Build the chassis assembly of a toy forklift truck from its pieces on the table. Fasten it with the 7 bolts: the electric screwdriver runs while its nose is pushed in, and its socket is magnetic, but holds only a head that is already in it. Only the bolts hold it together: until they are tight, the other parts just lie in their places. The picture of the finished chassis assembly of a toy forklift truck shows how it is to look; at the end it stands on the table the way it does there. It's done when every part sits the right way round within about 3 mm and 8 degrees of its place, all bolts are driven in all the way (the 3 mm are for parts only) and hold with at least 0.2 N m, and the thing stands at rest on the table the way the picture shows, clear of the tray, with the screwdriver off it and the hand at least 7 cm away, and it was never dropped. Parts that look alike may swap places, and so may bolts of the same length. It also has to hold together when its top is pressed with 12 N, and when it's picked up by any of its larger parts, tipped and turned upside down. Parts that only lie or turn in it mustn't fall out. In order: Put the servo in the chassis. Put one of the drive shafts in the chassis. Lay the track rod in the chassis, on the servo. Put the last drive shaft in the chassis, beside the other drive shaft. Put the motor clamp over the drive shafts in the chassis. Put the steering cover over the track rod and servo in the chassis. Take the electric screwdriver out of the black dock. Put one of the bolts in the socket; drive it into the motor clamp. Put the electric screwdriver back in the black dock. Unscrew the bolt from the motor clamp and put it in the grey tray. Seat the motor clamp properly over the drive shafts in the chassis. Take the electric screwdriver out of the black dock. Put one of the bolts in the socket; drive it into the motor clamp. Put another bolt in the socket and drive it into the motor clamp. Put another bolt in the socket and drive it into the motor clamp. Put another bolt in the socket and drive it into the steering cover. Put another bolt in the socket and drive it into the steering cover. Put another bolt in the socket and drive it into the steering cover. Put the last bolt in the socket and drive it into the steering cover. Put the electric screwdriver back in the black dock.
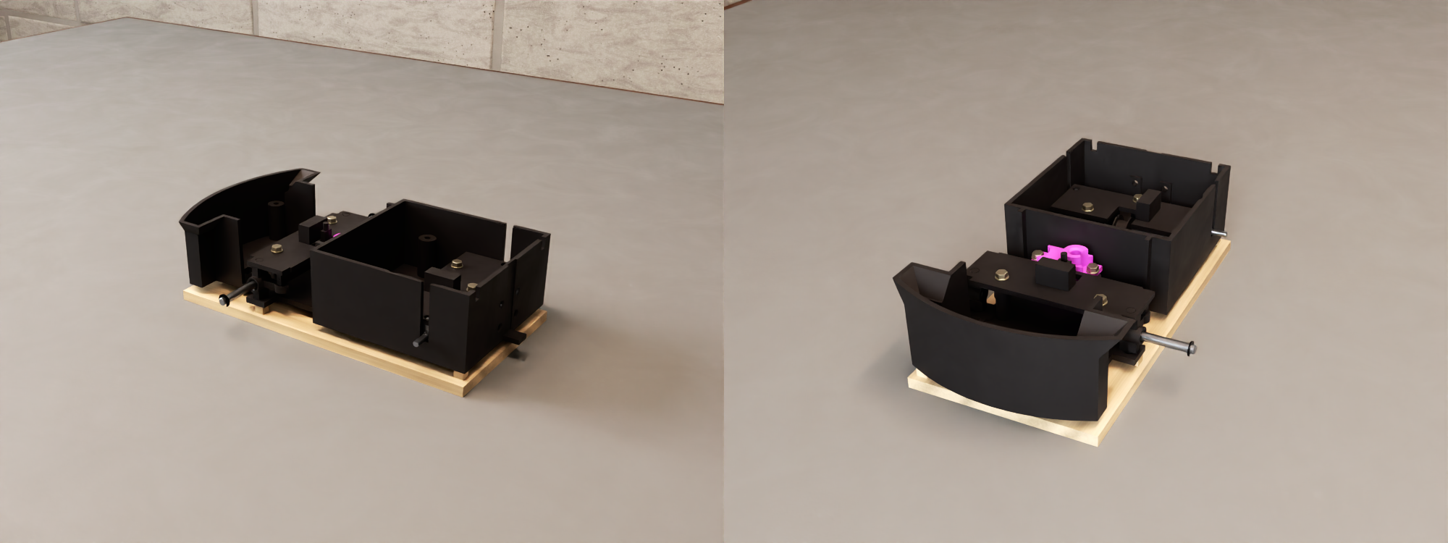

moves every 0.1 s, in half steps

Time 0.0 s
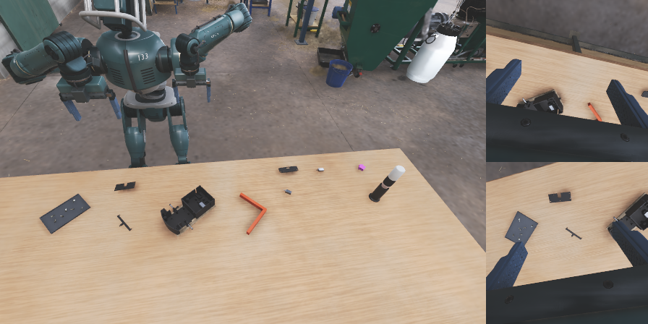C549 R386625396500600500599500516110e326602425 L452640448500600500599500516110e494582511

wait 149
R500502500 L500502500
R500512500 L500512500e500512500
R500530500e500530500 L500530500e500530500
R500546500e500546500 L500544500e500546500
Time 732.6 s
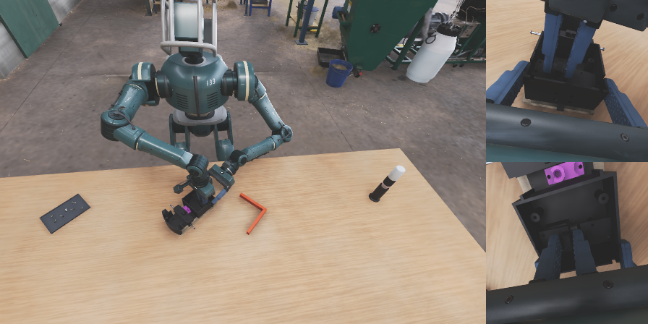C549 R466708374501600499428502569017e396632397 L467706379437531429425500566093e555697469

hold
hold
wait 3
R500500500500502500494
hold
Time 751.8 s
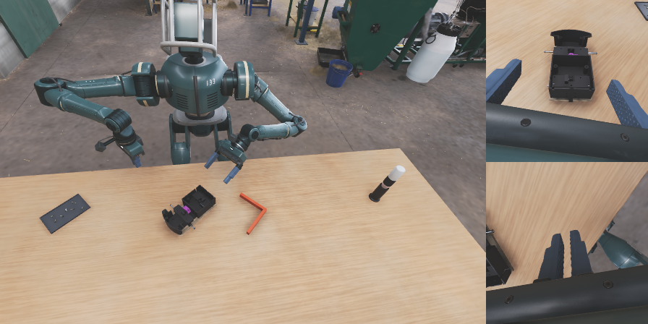C549 R400682396500600499424500566010e332625429 L478681387440543432432517571110e568680466

L519524485500514462500
L527526486500516457500e510456472
L533526485499518455500
L542522485499520451500e509448475
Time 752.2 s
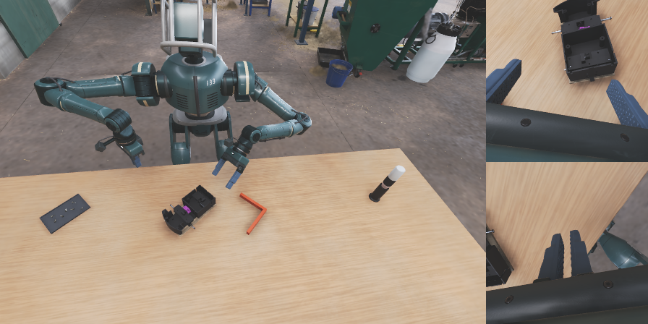C549 R400682396500600499424500566010e332625429 L484687383450562440453539579110e571671460

R500500500502500499500 L549520486501522450500e512440476
R500500500 L559514488503524449500e511438478
Re501494502 L567508490507524449500e510436484
L575500493509524448500e507434487
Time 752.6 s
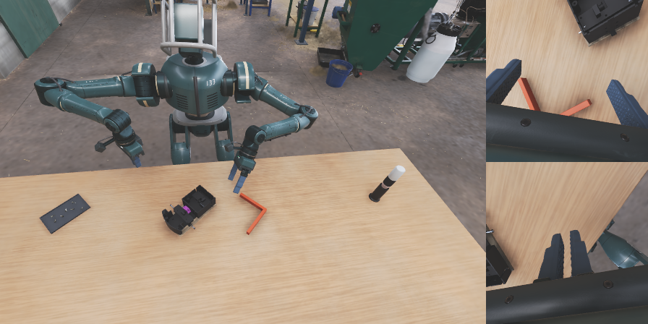C549 R400682396500600500425500566010e332625429 L498689381468580449485549586110e573658456

L580492494510526450500e507432492
L583486500512526453500e508434498
L588478504515526459500e506434503
L590468509518526461500e506434508
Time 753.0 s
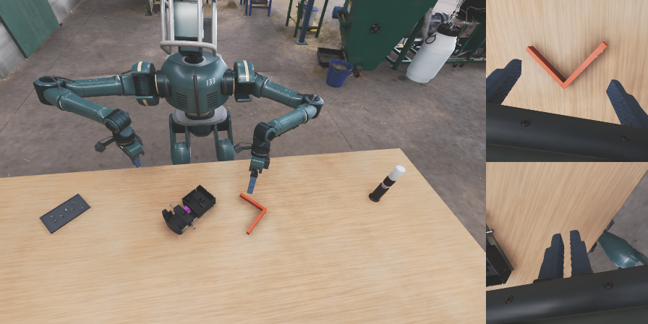C549 R400682396500600500424500566010e332624429 L516685381488592462518540590110e575643455

Re500504500 L586462514518526466500e504436512
L584458519520524469500e504440516
L583450525520524474500e502446521
L574444529518524479500e501444524
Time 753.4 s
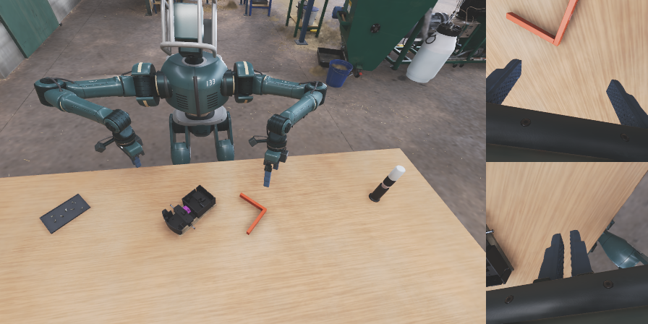C549 R400682396500600500425500566010e332626429 L534675385502597476541521589110e576630459

L568446532519522485500e502450526
L563444535520522490500e500456527
L555446537519520493500e500460527
L547448539516520496500e500466527
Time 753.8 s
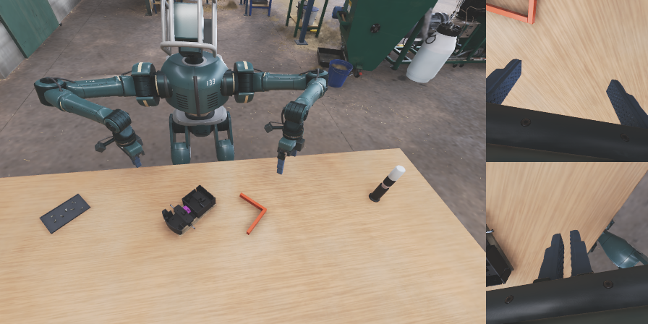C549 R400682396500600500424500566010e332625429 L547663393506599489556506583110e576621465

L541452535515518499500e500470527
L536456535513518503500e499474525
L530460532511516503500
L525464530508514503500e499482521
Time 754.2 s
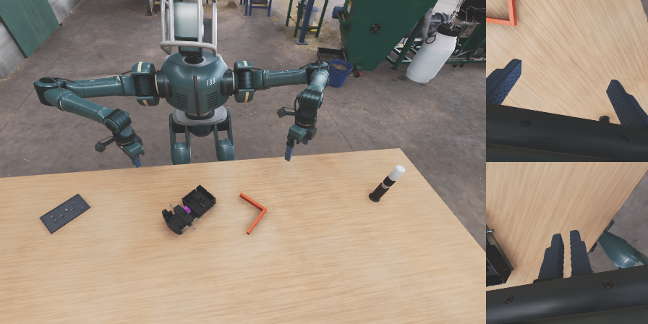C549 R400682396500600500424500566010e332625429 L554654400503600497566501575110e577616471

L519470524506512503500
R500500500 L513476520505510504500e497486515
L510484515504506503500
L507488510503504501500
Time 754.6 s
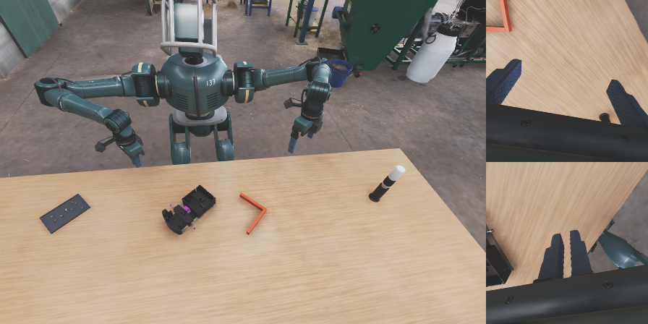C549 R400682396500600500424500566010e332626429 L557649404500600499571500570110e576613475

L504494507
L502498504501502502500
hold
hold
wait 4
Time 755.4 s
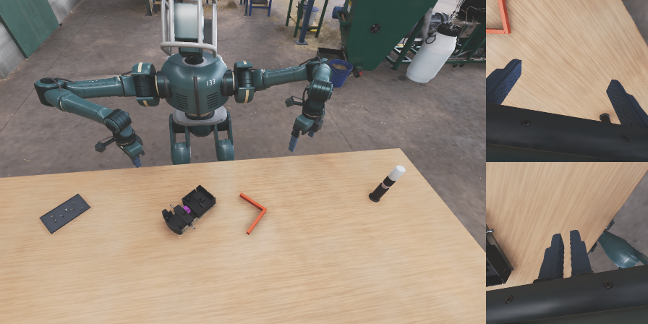C549 R400682396500600500424500566010e332626429 L557649405500600500572500569110e577613475

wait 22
L506500495500500500496
L517502489500498500500
L530506480500496500488
L546510472e494494483
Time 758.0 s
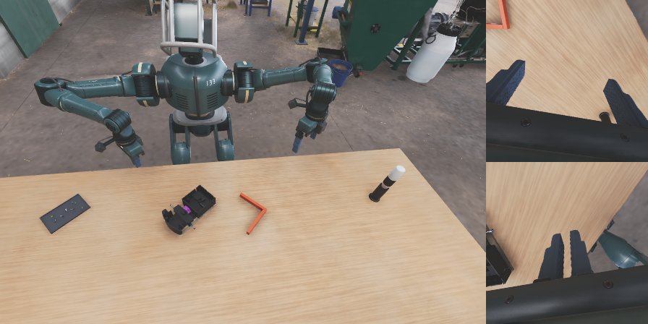C549 R400682396500600500424500566010e332626429 L561649402499600500571500570097e576613474

L561510462500496500485
L573510453499494498500
L577514449499494498482
L575514450499496498500
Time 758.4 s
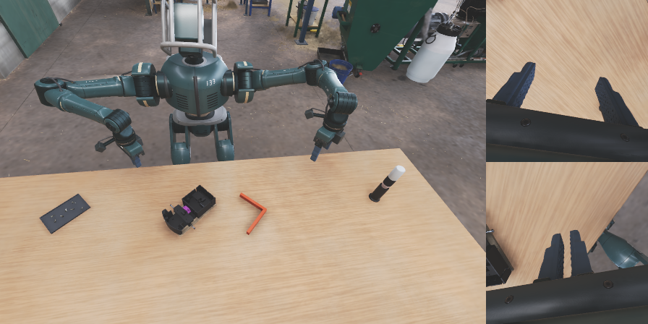C549 R400682396500600500424500566010e332626429 L574651394500600500569500573078e574612467

L570514453499496498489
L565514455499494498500
L552512462
L538506474500498500500
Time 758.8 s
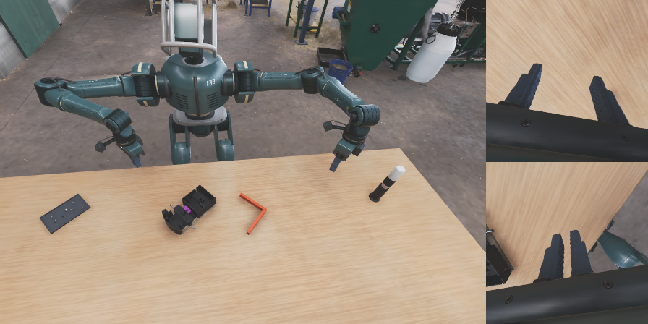C549 R400682396500600500424500566010e332626429 L588655384500600500566500575062e568614454

L521502485
hold
hold
L500500500
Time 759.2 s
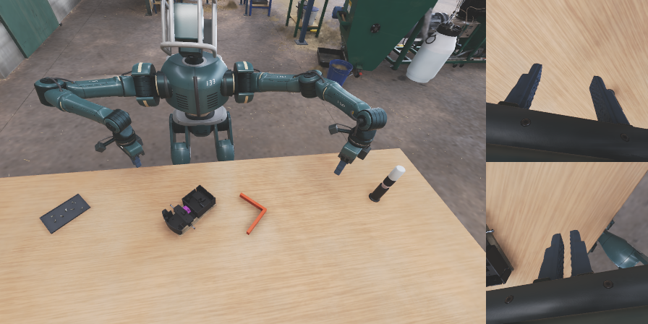C549 R400682396500600500424500566010e332626429 L592655382499600500566500575062e566615451

hold
hold
B500501500
B500505500
B500509500
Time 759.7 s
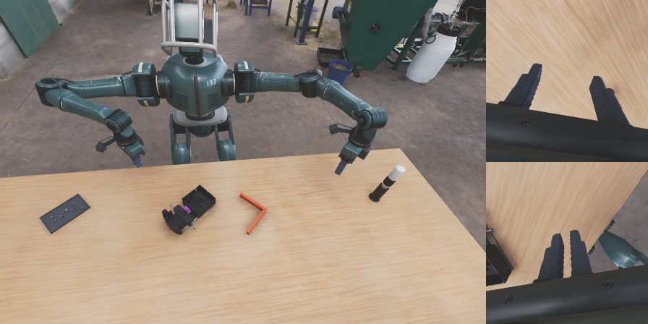C549 R401682396500600500424500566010e333626429 L593655382500600500566500575062e567615451

B500514500
B500519500
B500523500
B500526500
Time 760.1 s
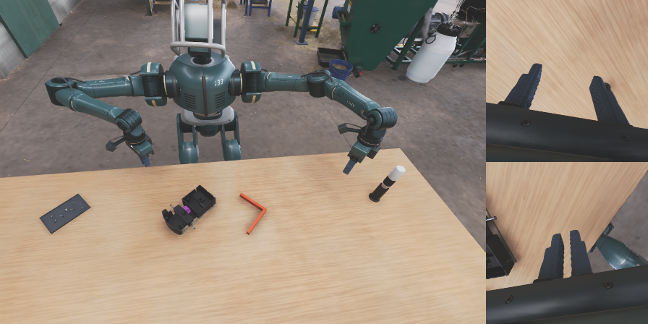C549 R409682397500600500424500566010e341626430 L600655383500600500566500575062e575615452

B500529500
B500532500
B500534500
B500536501
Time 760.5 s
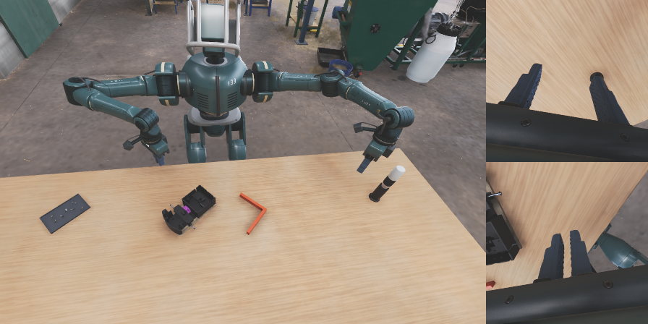C549 R424682400500600500424500566010e354626432 L616655385500600500566500575062e588615454

B500537501
B500537500
B500537500
B500537500
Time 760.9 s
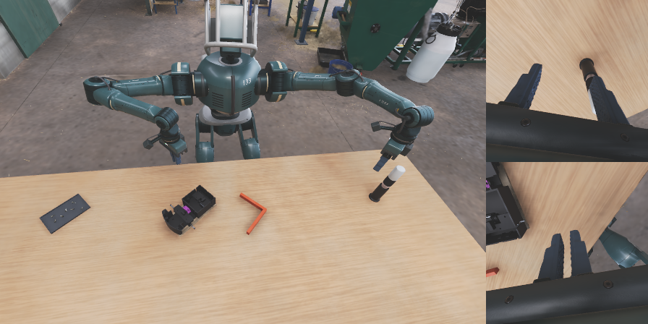C549 R440682402500600500424500565010e370626435 L632655388500600500566500576062e604615457

B500536500
B500534500
B500532500
B500529500
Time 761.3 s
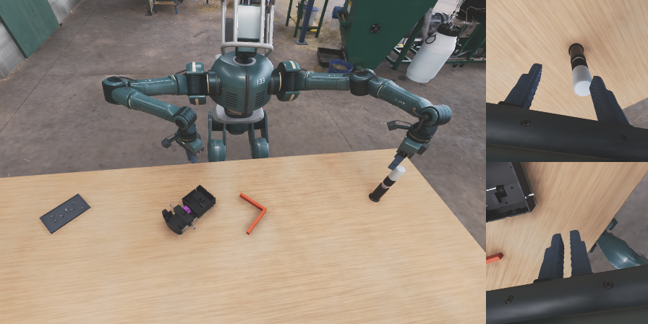C549 R455682405500600500424500565010e385626437 L646655391500600500566500575062e619615459

B500526500
B500521500
B500517500
B500513500
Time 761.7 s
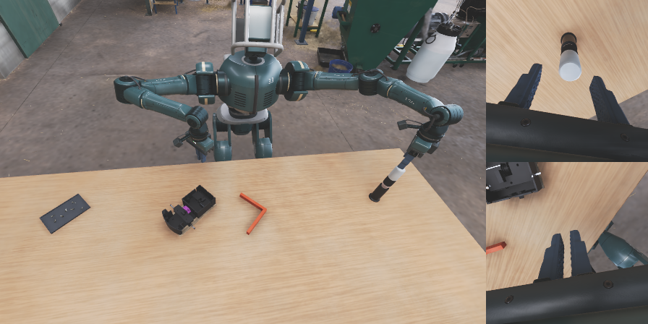C549 R463682406500600500424500565010e394626438 L655655392500600500566500575062e628615461

B500509500
B500505500
hold
hold
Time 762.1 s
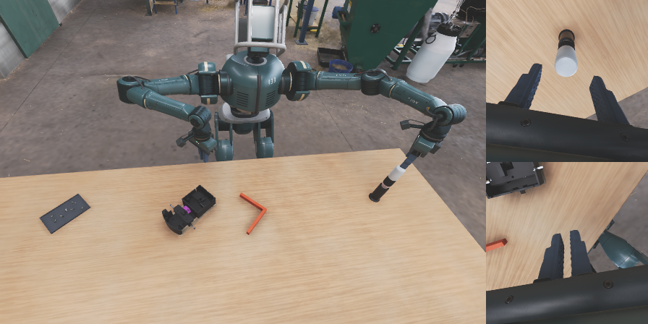C549 R465682407500600500424500565010e397626439 L657655392500600500566500575062e631615461

hold
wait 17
L500504500500500500496
L500518500
L502536499500500500496
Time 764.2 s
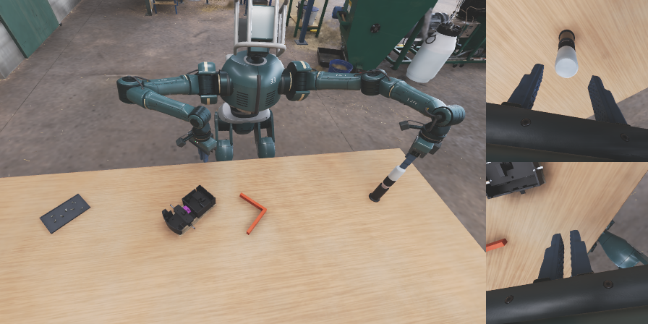C549 R465682407500600500424500565010e397626439 L657657392500600500566500575058e631615462

L502550499
L499560498
L497562499
L500560500
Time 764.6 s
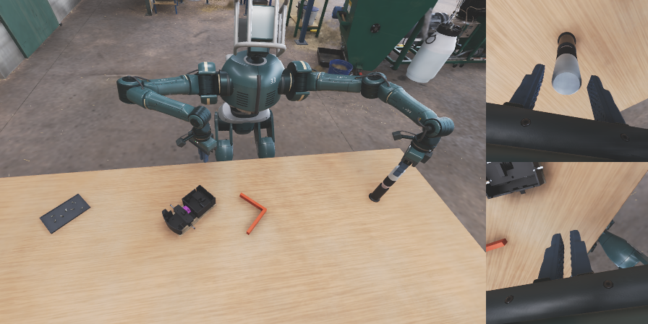C549 R465682407500600500424500565010e397626439 L657669392500600500566500576056e634620464

L500560500
L500556500500500500503
L500548500
L503534501
